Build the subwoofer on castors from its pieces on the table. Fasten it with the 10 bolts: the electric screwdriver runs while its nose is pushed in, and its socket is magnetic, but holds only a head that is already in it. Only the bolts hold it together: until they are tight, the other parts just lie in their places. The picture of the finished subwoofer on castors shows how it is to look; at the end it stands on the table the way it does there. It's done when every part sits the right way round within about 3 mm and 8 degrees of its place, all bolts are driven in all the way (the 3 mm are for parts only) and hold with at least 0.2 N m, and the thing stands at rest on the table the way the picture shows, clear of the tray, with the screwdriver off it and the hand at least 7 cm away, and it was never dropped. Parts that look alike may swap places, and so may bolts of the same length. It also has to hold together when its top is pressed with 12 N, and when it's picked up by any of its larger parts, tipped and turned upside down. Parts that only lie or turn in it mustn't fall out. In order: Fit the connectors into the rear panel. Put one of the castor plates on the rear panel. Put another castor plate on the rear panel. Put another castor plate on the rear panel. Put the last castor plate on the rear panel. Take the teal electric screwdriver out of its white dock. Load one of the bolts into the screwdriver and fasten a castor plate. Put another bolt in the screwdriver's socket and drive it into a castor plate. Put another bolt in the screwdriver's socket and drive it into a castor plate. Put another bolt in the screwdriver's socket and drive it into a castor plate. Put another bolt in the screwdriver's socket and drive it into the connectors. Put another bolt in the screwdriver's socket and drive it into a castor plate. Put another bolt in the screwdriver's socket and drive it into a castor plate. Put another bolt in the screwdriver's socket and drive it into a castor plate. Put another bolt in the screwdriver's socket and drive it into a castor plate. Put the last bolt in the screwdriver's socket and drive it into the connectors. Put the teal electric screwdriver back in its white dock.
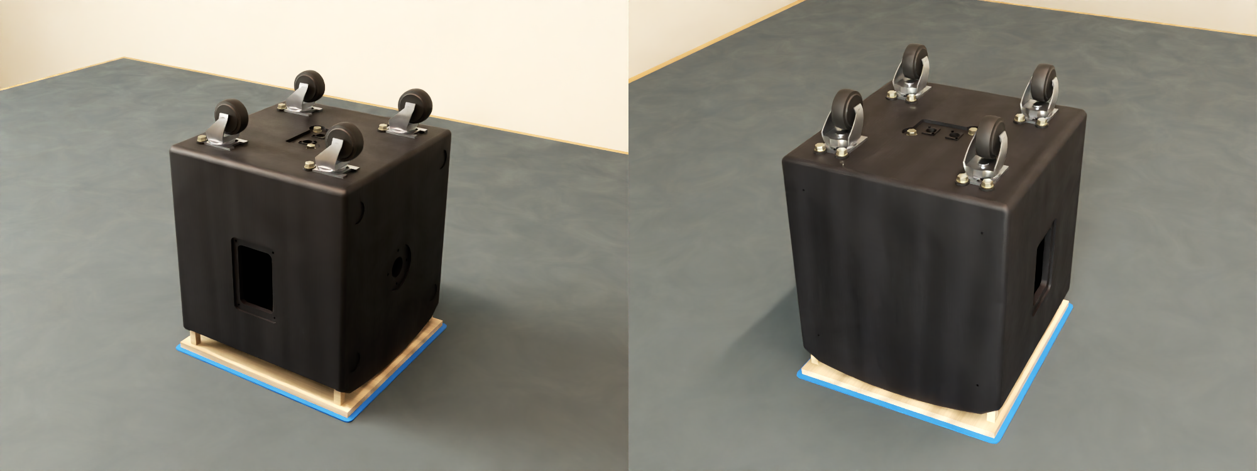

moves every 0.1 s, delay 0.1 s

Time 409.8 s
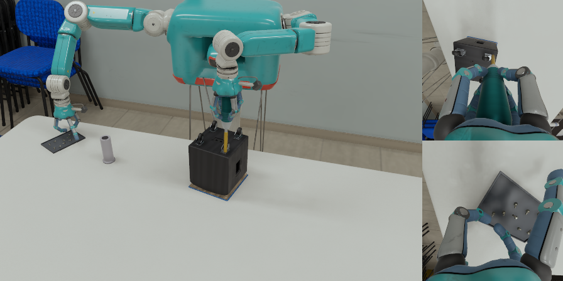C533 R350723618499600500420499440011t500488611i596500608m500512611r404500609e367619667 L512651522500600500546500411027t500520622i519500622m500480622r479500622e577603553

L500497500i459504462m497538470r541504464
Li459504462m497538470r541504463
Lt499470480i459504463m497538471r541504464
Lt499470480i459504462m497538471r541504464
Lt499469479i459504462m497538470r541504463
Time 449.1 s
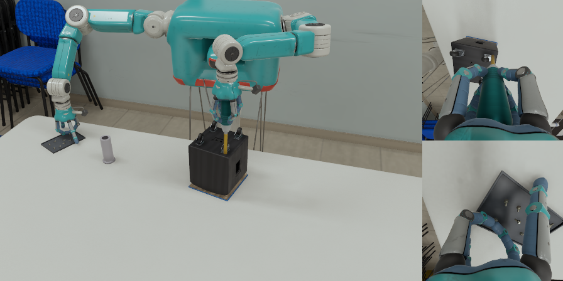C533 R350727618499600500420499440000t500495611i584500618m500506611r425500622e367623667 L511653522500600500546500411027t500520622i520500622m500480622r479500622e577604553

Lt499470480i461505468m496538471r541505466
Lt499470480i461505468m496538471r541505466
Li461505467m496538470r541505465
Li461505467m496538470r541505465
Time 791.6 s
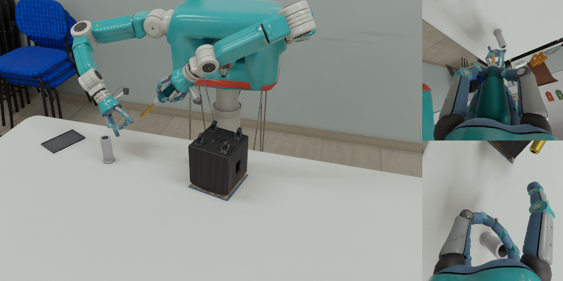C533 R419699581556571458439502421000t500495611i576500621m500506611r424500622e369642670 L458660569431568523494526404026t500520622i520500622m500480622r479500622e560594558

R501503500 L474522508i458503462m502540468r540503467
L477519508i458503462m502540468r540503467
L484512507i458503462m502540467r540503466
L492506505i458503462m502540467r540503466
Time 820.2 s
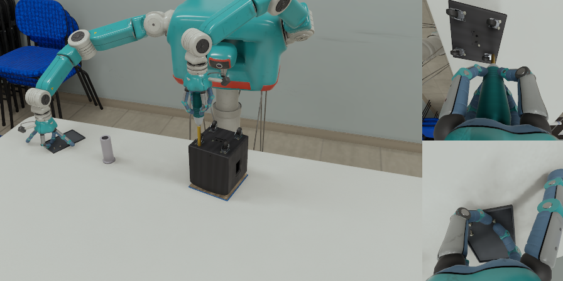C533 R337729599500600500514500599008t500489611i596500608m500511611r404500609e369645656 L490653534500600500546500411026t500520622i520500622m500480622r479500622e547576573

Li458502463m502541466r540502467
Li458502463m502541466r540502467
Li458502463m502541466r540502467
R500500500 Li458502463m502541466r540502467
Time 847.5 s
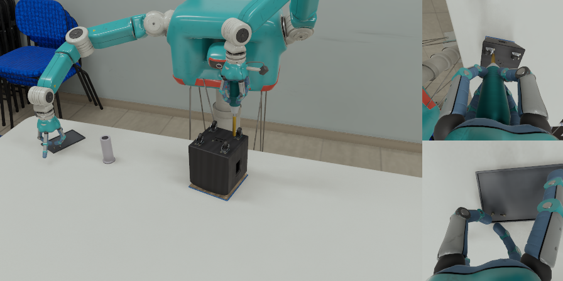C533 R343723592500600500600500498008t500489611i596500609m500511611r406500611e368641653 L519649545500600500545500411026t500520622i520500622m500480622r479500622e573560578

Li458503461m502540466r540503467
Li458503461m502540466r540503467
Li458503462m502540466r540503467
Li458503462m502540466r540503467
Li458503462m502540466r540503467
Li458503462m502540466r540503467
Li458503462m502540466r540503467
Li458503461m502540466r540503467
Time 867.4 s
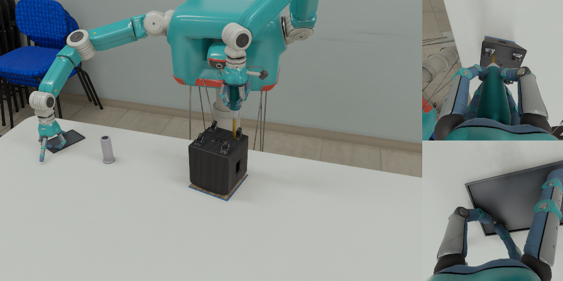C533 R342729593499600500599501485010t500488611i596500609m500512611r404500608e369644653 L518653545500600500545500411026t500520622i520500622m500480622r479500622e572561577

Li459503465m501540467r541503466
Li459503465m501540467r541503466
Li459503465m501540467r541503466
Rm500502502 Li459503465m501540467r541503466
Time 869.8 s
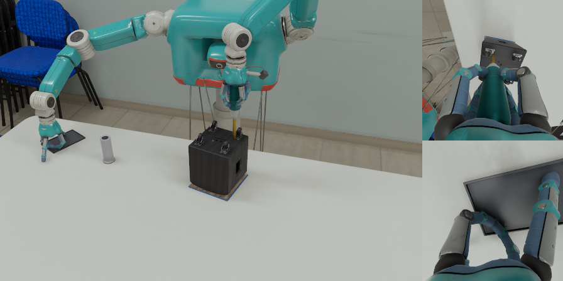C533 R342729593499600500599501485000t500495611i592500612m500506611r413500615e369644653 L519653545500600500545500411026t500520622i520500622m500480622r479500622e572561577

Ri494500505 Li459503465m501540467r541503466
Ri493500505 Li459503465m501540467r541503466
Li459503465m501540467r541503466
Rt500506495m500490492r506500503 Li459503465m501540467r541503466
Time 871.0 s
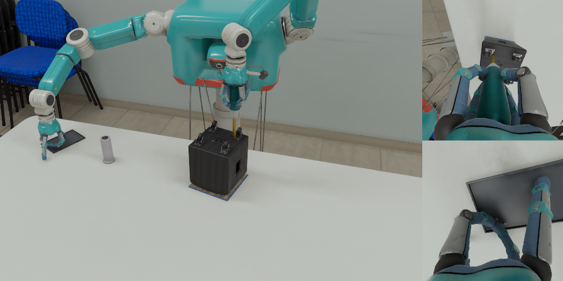C533 R342727593499600500599501485000t500495611i585500617m500506611r422500620e369642653 L518653545500600500545500411026t500520622i520500622m500480622r479500622e572561577

Rm500488491 Li459503465m501540467r541503465
Li459503465m501540467r541503465
Li459503465m501540467r541503465
Li459503465m501540467r541503465
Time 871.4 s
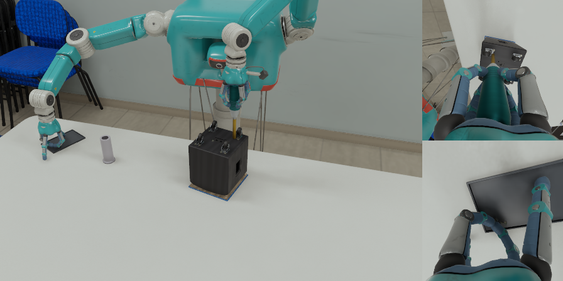C533 R342727593499600500599501485000t500495611i585500617m500506611r424500622e369642653 L518653545500600500545500411026t500520622i520500622m500480622r479500622e572561577

Li459503465m501540467r541503465
Li459503465m501540467r541503465
Li459503465m501540467r541503465
Li459503465m501540467r541503465
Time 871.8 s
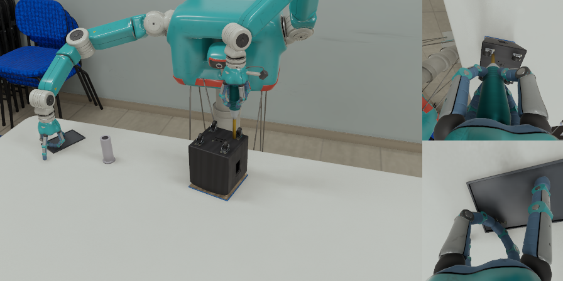C533 R342727593499600500599501485000t500495611i585500617m500506611r424500622e369642653 L518653545500600500545500411026t500520622i520500622m500480622r479500622e572561577

Li459503465m501540467r541503465
Li459503465m501540467r541503465
Li459503465m501540467r541503465
Li459503465m501540467r541503465
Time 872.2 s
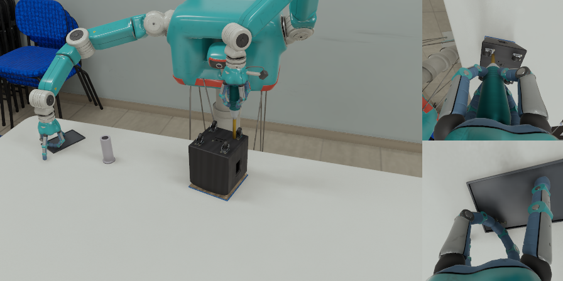C533 R342727593499600500599501485000t500495611i585500617m500506611r424500622e369642653 L518653545500600500545500411026t500520622i520500622m500480622r479500622e572561577

Li459503465m501540467r541503465
Li459503465m501540467r541503465
Li459503465m501540467r541503465
Li459503465m501540467r541503465
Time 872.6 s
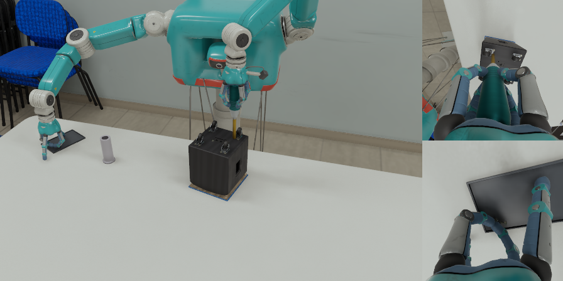C533 R342727593499600500599501485000t500495611i585500617m500506611r424500622e369642653 L518653545500600500545500411026t500520622i520500622m500480622r479500622e572561577

Li459503465m501540467r541503465
Li459503465m501540467r541503465
Li459503465m501540467r541503465
Li459503465m501540467r541503465
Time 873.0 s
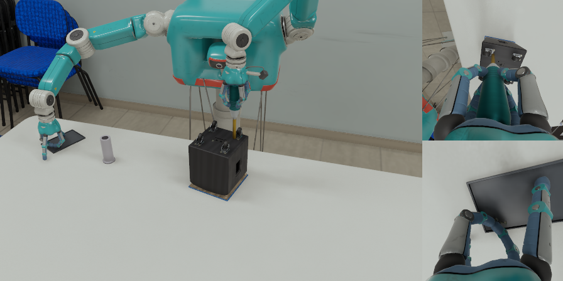C533 R342727593499600500599501485000t500495611i585500617m500506611r424500622e369642653 L518653545500600500545500411026t500520622i520500622m500480622r479500622e572561577

Li459503465m501540467r541503465
Rt500507495 Li459503465m501540467r541503465
Li459503465m501540467r541503465
Li459503465m501540467r541503465
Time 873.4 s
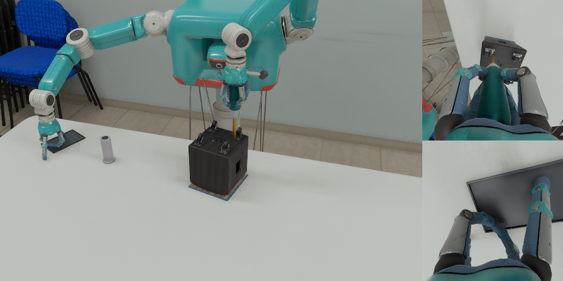C533 R342727593499600500599501485000t500495611i585500617m500506611r424500622e369642653 L518653545500600500545500411026t500520622i520500622m500480622r479500622e572561577

Rm500488490 Li459503465m501540467r541503465
Li459503465m501540467r541503465
Li459503465m501540467r541503465
Li459503465m501540467r541503465
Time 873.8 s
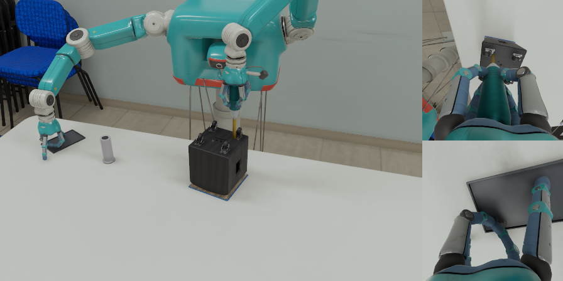C533 R342727593499600500599501485000t500495611i585500617m500506611r424500622e369642653 L518653545500600500545500411026t500520622i520500622m500480622r479500622e572561577

Li459503465m501540467r541503465
Li459503465m501540467r541503465
Li459503465m501540467r541503465
Li459503465m501540467r541503465
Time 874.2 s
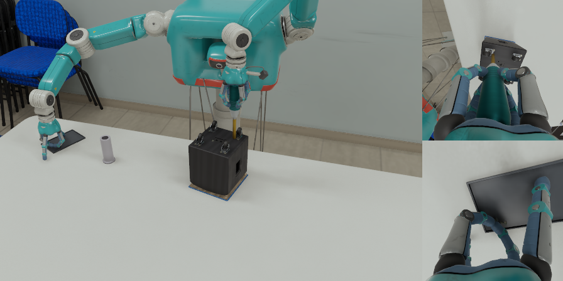C533 R342727593499600500599501485000t500495611i585500617m500506611r424500622e369642653 L518653545500600500545500411026t500520622i520500622m500480622r479500622e572561577

Li459503465m501540467r541503465
Li459503465m501540467r541503465
Li459503465m501540467r541503465
Li459503465m501540467r541503465
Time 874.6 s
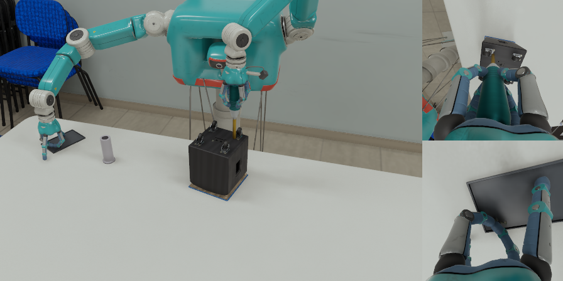C533 R342727593499600500599501485000t500495611i585500617m500506611r424500622e369642653 L518653545500600500545500411026t500520622i520500622m500480622r479500622e572561577

Li459503465m501540467r541503465
Li459503465m501540467r541503465
Li459503465m501540467r541503465
Li459503465m501540467r541503465
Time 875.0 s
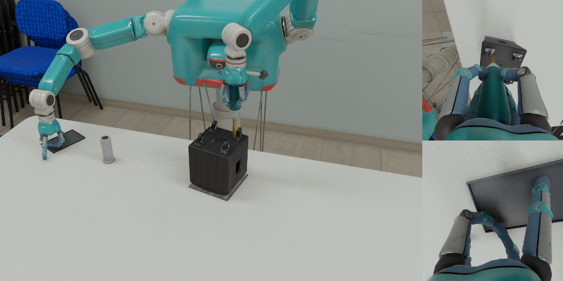C533 R342727593499600500599501485000t500495611i585500617m500506611r424500622e369642653 L518653545500600500545500411026t500520622i520500622m500480622r479500622e572561577

Li459503465m501540467r541503465
Li459503465m501540467r541503465
Li459503465m501540467r541503465
Li459503465m501540467r541503465
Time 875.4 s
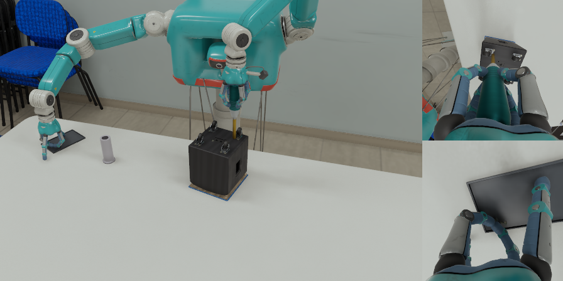C533 R342727593499600500599501485000t500495611i585500617m500506611r424500622e369642653 L518653545500600500545500411026t500520622i520500622m500480622r479500622e572561577

Li459503465m501540467r541503465
R501498500500499500500 Li459503465m501540467r541503465
R503496500500495499500 L501498500i459503465m501540467r541503465
R506494499499490498500 L501492500i459503465m501540467r541503465
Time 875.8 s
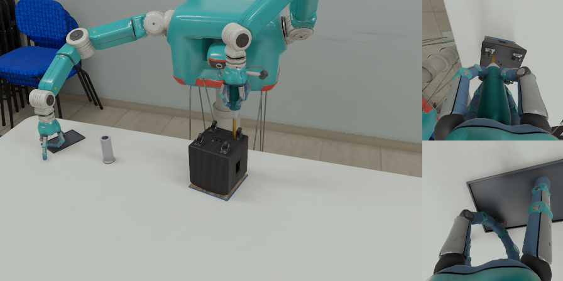C533 R342727593499600500599501487000t500495611i585500617m500506611r424500622e369642653 L519653545500600500545500411026t500520622i520500622m500480622r479500622e572561577

R511490499498481497500 L501482501i459503465m501540467r541503465
R515486499496473497500 L499472502i459503465m501540467r541503465
R518484499495468497500 L495471505500501502500i459503464m501540467r541503465
R520483498494466496500 L491478506501502504500i459503464m501540467r541503465
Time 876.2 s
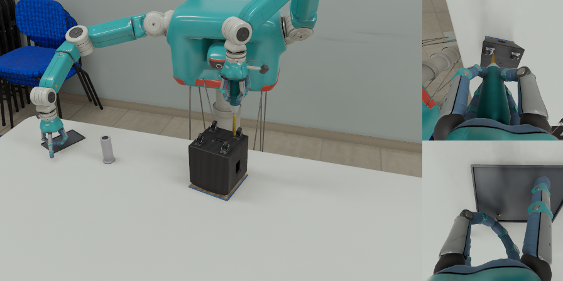C533 R348723592504600496598497519000t500495611i585500617m500506611r424500622e368638657 L518645545500600500545500411026t500520622i520500622m500480622r479500622e574559580

R520483496493465496500 L486487506502503506500i459503464m501540467r541503465
R519483496493465497500 L483494507502504507500i459503465m501540467r541503465
R519483497492465498500 L482498508502504507500i459503464m501540467r541503465
R520482498491465498500 L482498508502504507500i459503464m501540467r541503465
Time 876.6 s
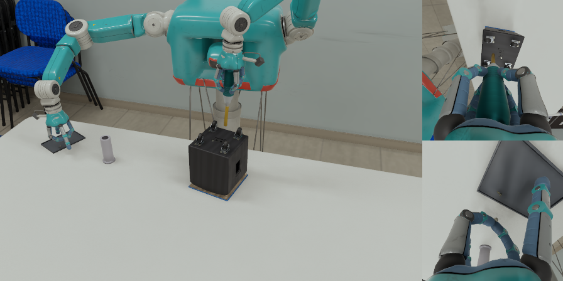C533 R357716591512599491575497566000t500495611i585500617m500506611r424500622e367633660 L512641548491600503540506409026t500520622i520500622m500480622r479500622e575559578

R519482498490465499500 L481498509502504507500i459503464m501540467r541503465
R519482498490465500500 L481497509502504508500i459503464m501540467r541503465
R519482498489466500500 L480497509502504508500i459503465m501540467r541503465
R521483497488466500500 L481497509501503508500i459503465m501540467r541503465
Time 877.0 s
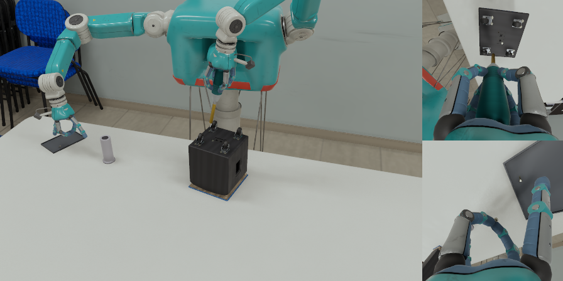C533 R365709589519597485532508595000t500495611i585500617m500506611r424500622e367628664 L503641551480598507533513407026t500520622i520500622m500480622r479500622e574562576

R520483497488466501500 L481498509501503508500i458503464m501540467r541503465
R520483497487466501500 L481497509501504508500i458503464m501540467r541503465
R519483498486467502500 L481498508502504508500i459503465m501540467r541503465
R520484498486467503500 L481499508502504508500i459503465m501540467r541503465
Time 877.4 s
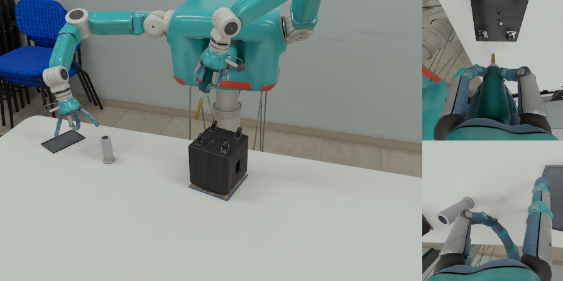C533 R374702588527594479482527595000t500495611i585500617m500506611r424500622e367625666 L494641555469595510526519405026t500520622i520500622m500480622r479500622e573565573

R521485497485467503500 L482502508501504508500i458503464m501540467r541503465
R523488497484468503500 L483505508501503508500i458503464m501540467r541503465
R524492497484468504500 L484507508501503507500i458503464m501540467r541503465
R524495497483468504500 L484507508500504508500i459503465m501540467r541503465
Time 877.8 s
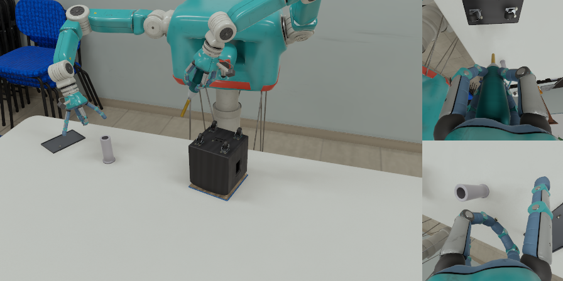C533 R384697587534590473439543567000t500495611i585500617m500506611r424500622e367623668 L486643558459590514519523405026t500520622i520500622m500480622r479500622e572569570

R524498496483469504500 L484507508500504508500i459503465m501540467r541503465
R525499496482469505500 L484507509501503508500i458503464m501540467r541503465
R526499496481470506500 L484508509501503508500i458503464m501540467r541503465
R526499497480471506500 L484508508500503508500i459503464m501540467r541503465
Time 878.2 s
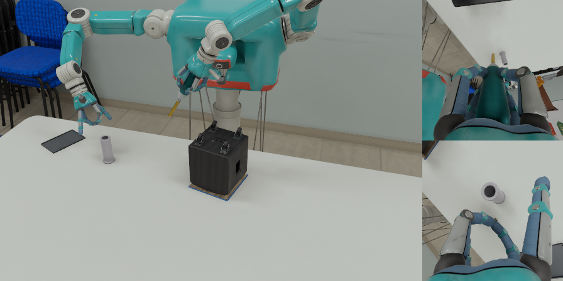C533 R396697584543584468414549513000t500495611i585500617m500506611r424500622e367629670 L477648562448584518510526404026t500520622i520500622m500480622r479500622e570574566

R525498496480471507500 L484508507500503508500i459503465m501540467r541503465
R525498496480471507500 L484508508500503508500i459503465m501540467r541503465
R525498496479472508500e502515501 L484508508500503508500i458503464m501540467r541503465
R524500497478472508500 L484508508500503508500i458503464m501540467r541503465
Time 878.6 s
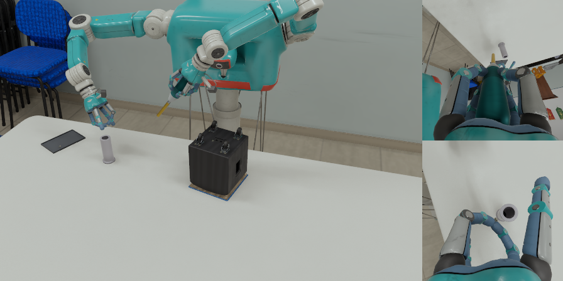C533 R406697582549579463414538467000t500495611i585500617m500506611r424500622e368636671 L471652564441578520503527404026t500520622i520500622m500480622r479500622e567580563

R524500498478473508500 L484508507500503509500i459503464m501540467r541503465
R524500497478474508500 L483508507500503508500i459503465m501540467r541503465
R521501497481479507500 L482511507500502507500i459503465m501540467r541503465
R515504498486485506500 L479514508500501506500i459503464m501540467r541503465
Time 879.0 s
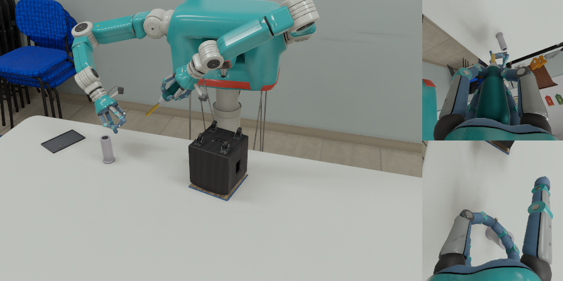C533 R416697581555573459432511428000t500495611i585500617m500506611r424500622e370644671 L463657567433571523495527404026t500520622i520500622m500480622r479500622e563589559

R509505499492491504500 L476519509500501504500i458503464m501540467r541503465
R504504500496496501500 L473522509i459503464m501540467r541503465
R501502500 L475521509i459503465m501540467r541503465
R500500501500500500500 L480516508i459503465m501540467r541503465
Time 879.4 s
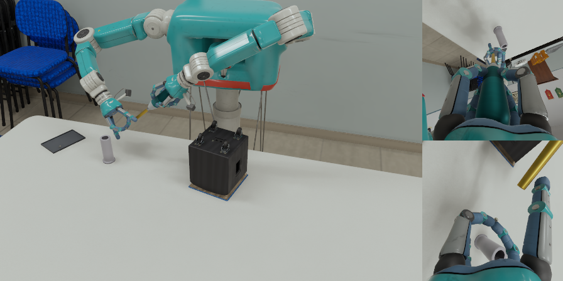C533 R420700580557570458440500420000t500495611i585500617m500506611r424500622e371648671 L452666571430567524493527404026t500520622i520500622m500480622r479500622e553598560

L487510506i459503464m501540467r541503465
L493505503i458503464m501540467r541503465
Rm500488489 Li459503464m501540467r541503465
Li459503465m501540467r541503465
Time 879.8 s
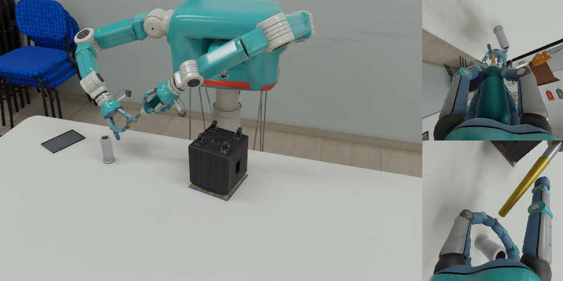C533 R420700580557571458440500420000t500495611i585500617m500506611r424500622e371648671 L446671572430567524493527404026t500520622i520500622m500480622r479500622e548601561

Li459503465m501540467r541503465
Li459503464m501540467r541503465
Li458503464m501540467r541503465
Li459503464m501540467r541503465
Li459503465m501540467r541503465
Li459503465m501540467r541503465
Li459503464m501540467r541503465
Li458503464m501540467r541503465
Li459503464m501540467r541503465
Li459503465m501540467r541503465
Li459503465m501540467r541503465
Li459503464m501540467r541503465
Li458503464m501540467r541503465
Li459503464m501540467r541503465
Li459503464m501540467r541503465
Li459503464m501540467r541503465
Li459503464m501540467r541503465
Li459503464m501540467r541503465
Li459503464m501540467r541503465
Li459503464m501540467r541503465
Li459503464m501540467r541503465
Li459503464m501540467r541503465
Li459503464m501540467r541503465
Li459503464m501540467r541503465
Li459503464m501540467r541503465
Li459503464m501540467r541503465
Li459503464m501540467r541503465
L500498501i459503464m501540467r541503465
L500501500i459503464m501540467r541503465
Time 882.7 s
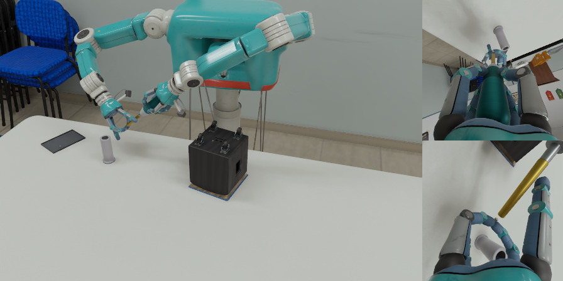C533 R420700580557571458440500420000t500495611i585500617m500506611r424500622e371648671 L446671572430567524493527404026t500520622i520500622m500480622r479500622e548601561

L499503498i459503464m501540467r541503465
L499504498i459503464m501540467r541503465
L498504500i459503464m501540467r541503465
R500497501 L498502501i459503464m501540467r541503465
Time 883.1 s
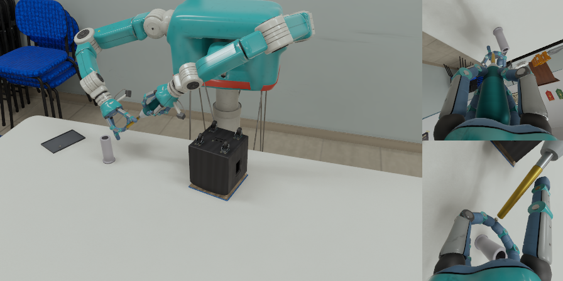C533 R420700580557571458440500420000t500495611i585500617m500506611r424500622e371648671 L446673572430567524493527404026t500520622i520500622m500480622r479500622e547604560

L499499501i459503464m501540467r541503465
L500498501i459503464m501540467r541503465
Li459503464m501540467r541503465
Li459503464m501540467r541503465
Li459503464m501540467r541503465
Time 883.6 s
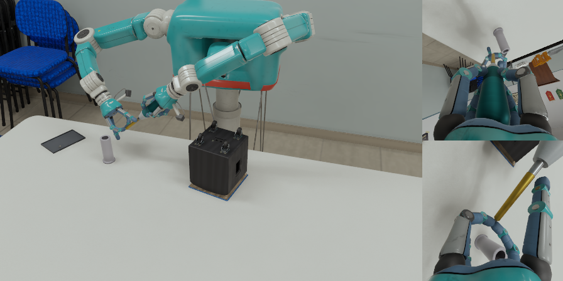C533 R420700580557571458440500420000t500495611i585500617m500506611r424500622e371648671 L445674572430567524493527404026t500520622i520500622m500480622r479500622e547604561

Li459503464m501540467r541503465
Li459503464m501540467r541503465
Li459503464m501540467r541503465
Li459503464m501540467r541503465
Li459503464m501540467r541503465
L500498501i459503464m501540467r541503465
Li459503464m501540467r541503465
L499498501501499500500i459503464m501540467r541503465
L499498501506495498500i459503464m501540467r541503465
L500498501511490496500i459503464m501540467r541503465
L500498501513488496500i459503464m501540467r541503465
L500498501513487496500i459503464m501540467r541503465
